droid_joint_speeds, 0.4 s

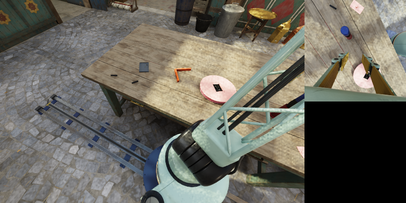R joints 86 18 117 -4 46 -77, 60 -601 236, -5 2 -100, 11 99 2, 59. Torso joints 6. Base. Camera 41 173 664, 48 -29 -83, -51 -86 0

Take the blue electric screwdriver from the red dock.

[0.35, 0.06, -0.19, 0.15, 0.09, -0.70, 0.64, 0.000, 0.000, 0.000, 0.000]
